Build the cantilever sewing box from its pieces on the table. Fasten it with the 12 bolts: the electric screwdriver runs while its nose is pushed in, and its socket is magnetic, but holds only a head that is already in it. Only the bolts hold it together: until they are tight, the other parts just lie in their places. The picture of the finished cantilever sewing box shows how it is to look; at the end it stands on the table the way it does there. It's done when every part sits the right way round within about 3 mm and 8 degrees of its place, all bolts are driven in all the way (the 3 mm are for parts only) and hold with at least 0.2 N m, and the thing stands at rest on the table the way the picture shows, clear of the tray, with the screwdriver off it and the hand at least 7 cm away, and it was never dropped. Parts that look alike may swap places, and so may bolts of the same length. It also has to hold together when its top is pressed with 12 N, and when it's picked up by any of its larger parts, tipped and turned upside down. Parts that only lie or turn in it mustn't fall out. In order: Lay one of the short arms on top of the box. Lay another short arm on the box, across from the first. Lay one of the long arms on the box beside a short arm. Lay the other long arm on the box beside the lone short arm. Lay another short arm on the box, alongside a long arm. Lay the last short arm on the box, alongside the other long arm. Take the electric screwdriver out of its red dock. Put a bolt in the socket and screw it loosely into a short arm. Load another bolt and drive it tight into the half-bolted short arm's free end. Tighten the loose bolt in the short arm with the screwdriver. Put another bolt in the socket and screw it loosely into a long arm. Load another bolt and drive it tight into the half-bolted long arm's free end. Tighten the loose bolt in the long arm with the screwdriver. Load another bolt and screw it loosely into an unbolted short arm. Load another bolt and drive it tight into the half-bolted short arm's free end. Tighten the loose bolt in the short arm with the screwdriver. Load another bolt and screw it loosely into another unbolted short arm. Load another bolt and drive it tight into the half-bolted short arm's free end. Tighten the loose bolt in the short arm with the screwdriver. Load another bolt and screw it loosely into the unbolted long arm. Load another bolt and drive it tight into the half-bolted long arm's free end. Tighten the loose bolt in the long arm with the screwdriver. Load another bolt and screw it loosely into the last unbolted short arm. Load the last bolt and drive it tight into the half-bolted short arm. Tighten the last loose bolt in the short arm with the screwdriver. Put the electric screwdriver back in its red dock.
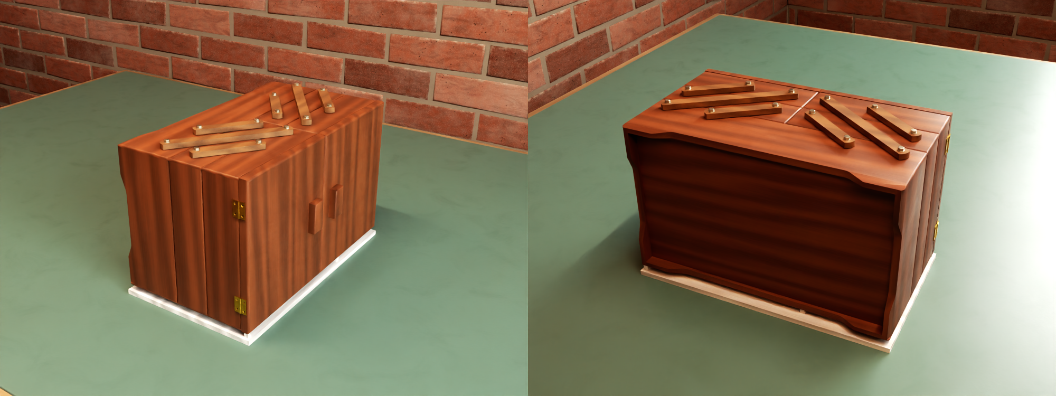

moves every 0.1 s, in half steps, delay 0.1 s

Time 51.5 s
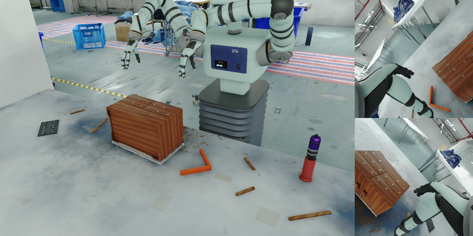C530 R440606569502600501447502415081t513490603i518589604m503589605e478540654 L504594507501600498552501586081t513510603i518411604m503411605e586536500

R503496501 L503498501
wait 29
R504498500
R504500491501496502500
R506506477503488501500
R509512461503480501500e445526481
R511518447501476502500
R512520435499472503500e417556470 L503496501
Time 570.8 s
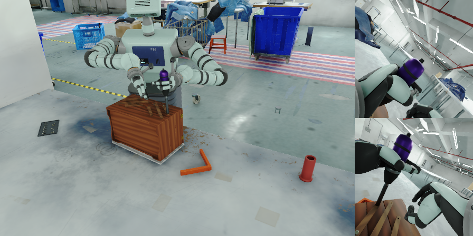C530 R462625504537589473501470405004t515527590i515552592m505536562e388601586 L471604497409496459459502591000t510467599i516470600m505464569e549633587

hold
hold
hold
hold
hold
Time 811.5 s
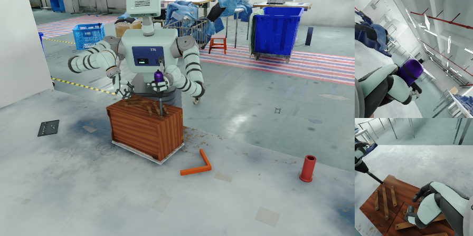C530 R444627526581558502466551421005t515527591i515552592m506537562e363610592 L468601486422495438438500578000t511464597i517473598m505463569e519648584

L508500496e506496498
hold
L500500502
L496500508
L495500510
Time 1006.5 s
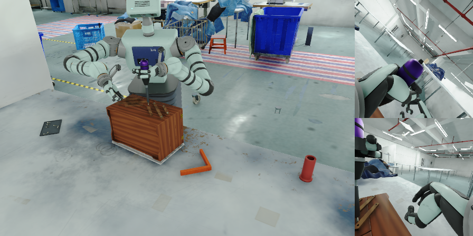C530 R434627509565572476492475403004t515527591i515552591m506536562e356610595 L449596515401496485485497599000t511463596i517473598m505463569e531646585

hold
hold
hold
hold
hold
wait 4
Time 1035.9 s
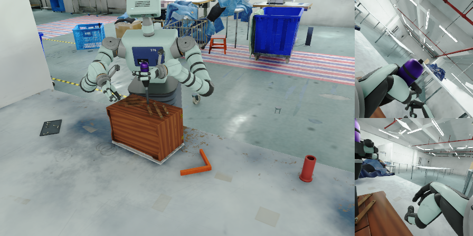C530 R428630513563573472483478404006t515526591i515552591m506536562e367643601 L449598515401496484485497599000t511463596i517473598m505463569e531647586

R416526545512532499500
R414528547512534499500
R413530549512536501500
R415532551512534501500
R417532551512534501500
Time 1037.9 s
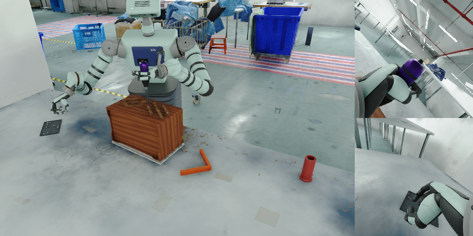C530 R335670561508591460401504490006t515526591i515553591m506536562e346666647 L449598515401496484485497599000t511463596i517473597m505463569e531647586

R422546540512536501500
R432546534510532501500
R447544527508528502500
R467534520506520502500 Li504518486
R485524513504512502500
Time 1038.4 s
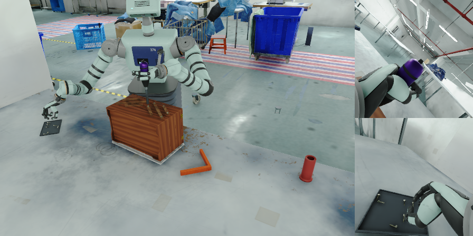C530 R317683570496595468402503520006t515526591i515553591m506536562e346666650 L449598515401496484485497599000t511463596i517473597m505463569e531647586

R494512506
Li504519485
R502496502500500500500
hold
Li504519484
hold
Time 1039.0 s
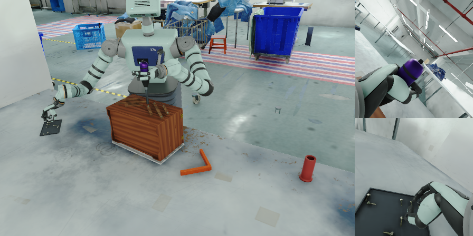C530 R315686571495595469403502523006t515526591i515553591m506536562e346666650 L449598515401496484485497599000t511463596i517473598m505463569e530647586

hold
hold
hold
hold
hold
hold
Li504518485
hold
hold
hold
hold
hold
Li504518486
hold
Lt514485494
Li504519485
hold
hold
hold
hold
Lt514486495i504520484
hold
hold
hold
hold
hold
hold
hold
hold
hold
hold
hold
hold
hold
hold
hold
hold
hold
hold
hold
hold
Li504519485
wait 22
R500498500
R496504494e490492493
R493510488
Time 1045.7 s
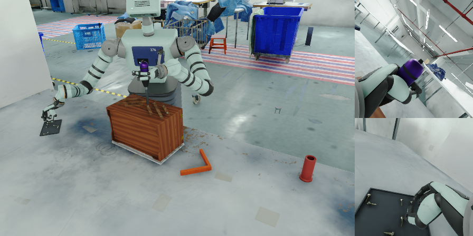C530 R315687570495595469403502523006t515526591i515553591m506536562e345666650 L449598515401496484485497599000t511463596i517473597m505463569e530647586

R493516484
R495514486
R502510492500498500500
R504506494500492500500 Li504518485
R504502494500480500500
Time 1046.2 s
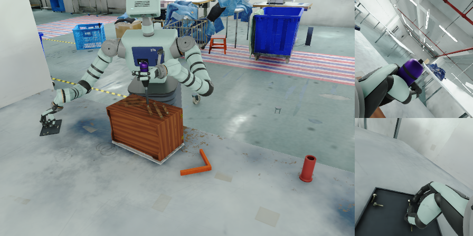C530 R314691566495595470402502521006t515526591i515553591m506536562e344664648 L449598515401496484485497599000t511463596i517473597m505463569e530647586

R504498492498470500500
R504498492498466500500
R506498494500464500500i499500500e467472522
R510496493500462498500t499499500
R510496495500462498500 Li504518486
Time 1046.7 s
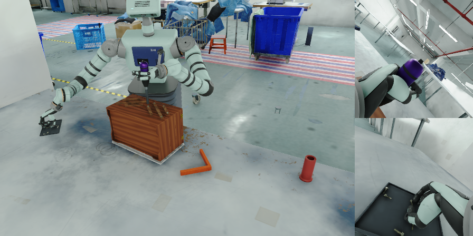C530 R316691564505595470401502489005t515527590i515552591m506536562e336658655 L449598515401496484485497599000t511463596i517473597m505463569e530647586

R512496495498464500500
R512496497498464500500
R512496501500464498500t500499501 Li504519485
R512496503500464498500
R512496503498468500500t500499501
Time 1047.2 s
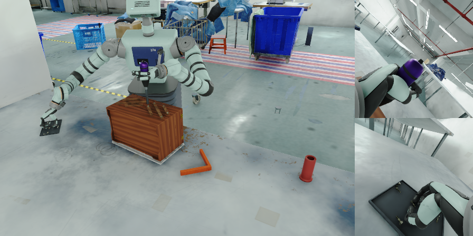C530 R319691563516595473411502455006t514526590i515552591m506536562e331652661 L449598515401496484485497599000t511463596i517473598m505463569e531647586

R512496503498472500500 Li504519484
R510496503500474500500
R508496504500480500500
R504490504500490500500
R500484504500496498500
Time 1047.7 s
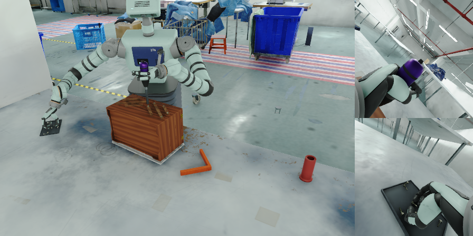C530 R321691564521595477421502438006t514526591i515552591m506536562e328648664 L449598515401496484485497599000t511463596i517473597m505463569e530647586

R492478508498498498500t501504498i501496498m500500499
R487476515496500498500t501509496i501492497m500500498
R485482519496502496500t501513494i502489495m500500497
R487488517t500499501i500502502m500500499 Li504518485
R494492508498500500500m500500502e496490504
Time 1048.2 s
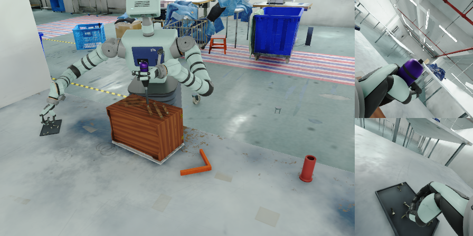C530 R318687567523594475422503438000t515534587i516545589m506536560e326645668 L449598515401496484485497599000t511463596i517473597m505463569e531647586

Rm500500502
Ri499503501m500500502
hold
hold
Li504518486
hold
Lt514485494
Li504519485
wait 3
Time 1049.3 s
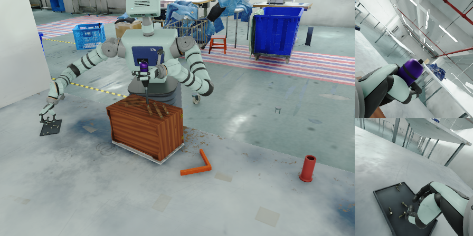C530 R317686567523594474422502438004t515528590i515551592m506536562e326644669 L449598515401496484485497599000t511463596i517473598m505463569e530647586

hold
Lt514486495
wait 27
Li504518486
hold
hold
Li504519485
hold
hold
Li504519484
hold
hold
hold
hold
hold
hold
Li504518485
hold
hold
hold
hold
hold
Li504518486
hold
Lt514485494
Li504519485
hold
hold
hold
hold
hold
R502498500500504500500
R506502494500514500500
R509506489500524500500
R511510489500526500500
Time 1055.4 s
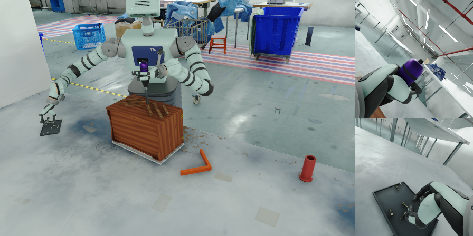C530 R318687566521594473417502444004t515528590i515551592m506536562e328647666 L448598515401496484485497599000t511463596i517473598m505463569e530647586

R510512491500522500500
R506512496
R502510500 Li504519484
R500508502
R502506502
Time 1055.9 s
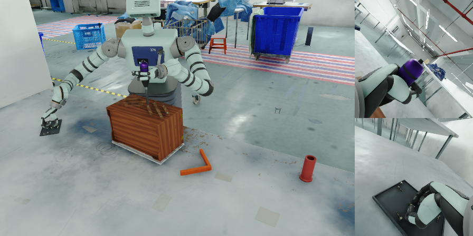C530 R319691564518594470411502455003t515528590i515551591m506536562e330651663 L449598515401496484485497599000t511463596i517473598m505463569e530647586

R502506502 Li504519485
Rt499501500i500499500
Rt500505499i501496499m500500499
Rt500509497i501493497m500500497 Lt514486495
Rt500509497i501492497
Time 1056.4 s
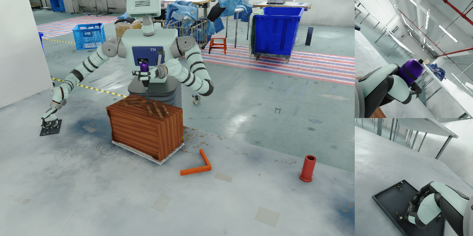C530 R319691564517594470411502455000t515530589i516549590m506536562e330651663 L449598515401496484485497599000t511463596i517473598m505463569e530647586

Rm500500497
Rt500505499m500500497
Ri501496499
Rt500505498i501495498m500500497
Rt500506498i501494498
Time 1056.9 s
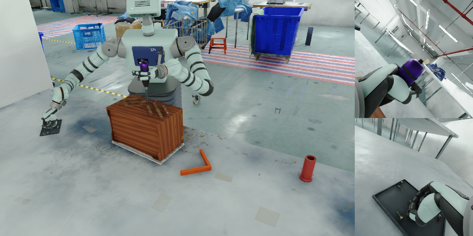C530 R319692564517594470411502455000t516535588i516546589m506536557e330651663 L449598515401496484485497599000t511463596i517473598m505463569e530647586

Rm500500497
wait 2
Rm500501499
hold
Rm500501499
Rt501508496i502493496
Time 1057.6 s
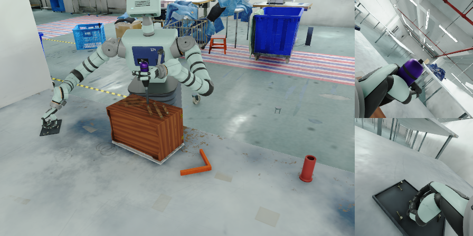C530 R319692564517594470411502455000t515535589i516546590m506537553e330651663 L449598515401496484485497599000t511463596i517473598m505463569e530647586

R500500502t501509495i502492495
R502494502i501491495
R502490500t501510495
R502486502
R502482504i500491495
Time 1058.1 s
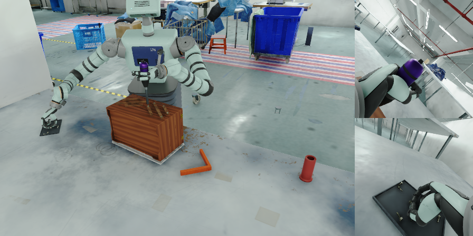C530 R319691564518594470411503454000t514535589i517546590m506538553e330651663 L448598515401496484485497599000t511463596i517473597m505463569e530647586

R502484504
Rt503510494
hold
hold
hold
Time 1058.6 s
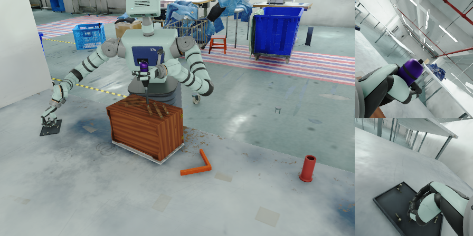C530 R319689564518594470411502454000t515535589i516546591m506538553e330650663 L449598515401496484485497599000t511463596i517473597m505463569e530647586

hold
Li504518485
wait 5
Li504518486
hold
hold
Li504519485
hold
hold
Li504519484
hold
hold
hold
Rt503510494
hold
hold
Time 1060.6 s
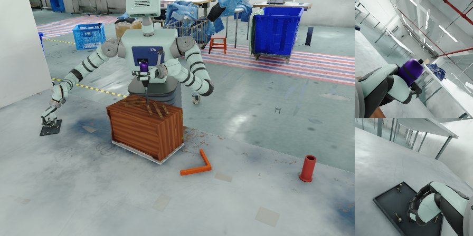C530 R319689564518594470411502454000t515535589i516546591m506538553e330650663 L449598515401496484485497599000t511463596i517473597m505463569e530647586

Li504518485
hold
hold
hold
Lt514485494
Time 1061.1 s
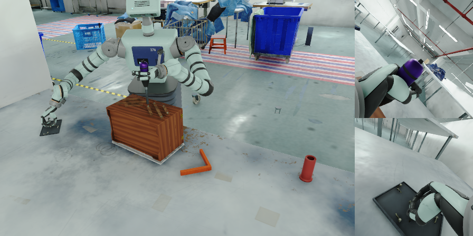C530 R319689564518594470411502454000t516535590i516545591m506538553e330650663 L449598515401496484485497599000t511463596i517473597m505463569e530647586

hold
Li504518486
hold
hold
Li504519485
hold
hold
Li504519484
Lt514486495
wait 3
R502494502
R504492502 Li504518485
R510490501498498498500
R516488499496496496500
R520484499496494494500
R520480499496494494500 Lt514485494
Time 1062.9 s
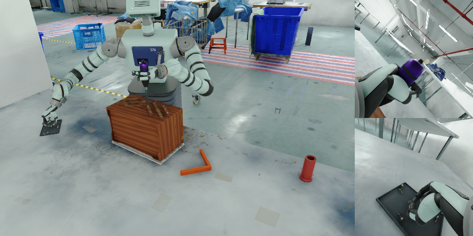C530 R322687564520593469412503453000t516535590i516545591m506538553e330650664 L449598515401496484485497599000t511463596i517473597m505463569e530647586

R520480497494494494500 Li504518486
R522480497494494494500
R522482499496496494500
R522482499496494494500 Li504519485
R522482497494494494500
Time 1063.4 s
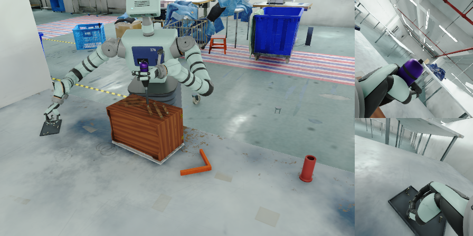C530 R327683562527590466415506448000t516535590i516545591m506538553e329650664 L449598515401496484485497599000t511463596i517473598m505463569e530647586

R522482497494494494500
R522480497496494494500 Li504519484
R520480499496494494500
R520482499494494494500
R522482497494494494500
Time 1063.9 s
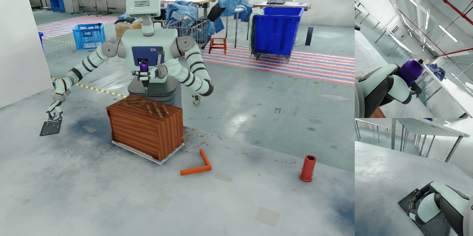C530 R333679561534587464418508443000t516535590i516545591m506538553e329650665 L449598515401496484485497599000t511463596i517473597m505463569e530647586

R524480497496494492500
R524482497496494492500 Li504518485
R522484499494494494500
R522482499494494494500
R522480499496494494500
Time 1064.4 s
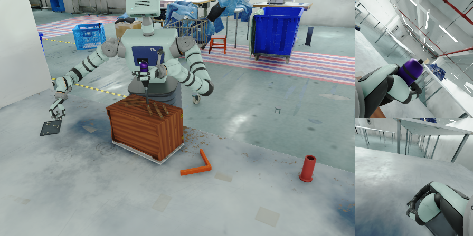C530 R339675560541582461422510438000t516535590i516545591m506538553e329650665 L449598515401496484485497599000t511463596i517473597m505463569e530647586

R522480499496494494500
R522482499494494494500 Li504518486
R522482497494494494500
R520482497496494494500
R520482497496494494500 Li504519485
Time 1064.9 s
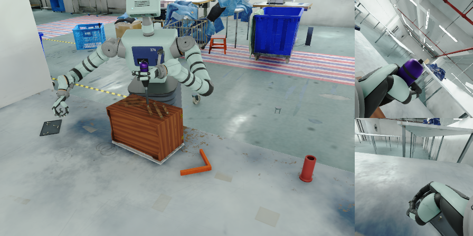C530 R345670558548578460427511433000t516535590i516545591m506538553e329650664 L449598515401496484485497599000t511463596i517473598m505463569e530647586

R522482497494496494500
R522480497494496494500
R522480499496494494500 Lt514486495i504519484
R522482499496494494500
R522482497494494494500
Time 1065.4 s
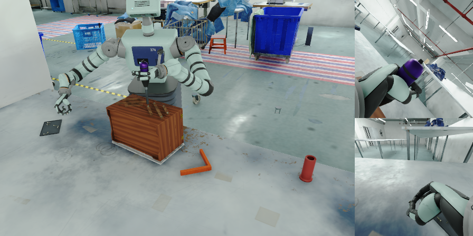C530 R351666557554574459430512429000t516535590i516545591m506538553e330650663 L449598515401496484485497599000t511463596i517473598m505463569e530647586

R522482497494494494500
R522482497496494494500
R522482497496494494500
R522482497494494494500 Li504518485
R522482497494494494500
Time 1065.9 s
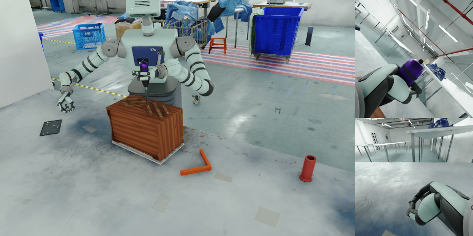C530 R357662556560569459435512425000t516535590i516545591m506538553e330651662 L449598515401496484485497599000t511463596i517473597m505463569e530647586

R522482497496494494500
R522482497496494494500
R522482499494494494500t501510493
R520482499494494494500 Li504518486
R520482499496494494500
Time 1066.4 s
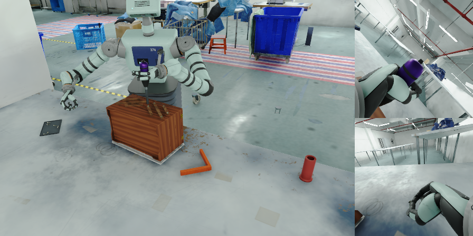C530 R363658554566563459440511421000t516535590i516545591m506538553e331651660 L449598515401496484485497599000t511463596i517473597m505463569e530647586

R520482499496494494500 Lt514485494
R522482497494494492500 Li504519485
R522480497494494494500
R522480497496494494500
R522482499496494494500
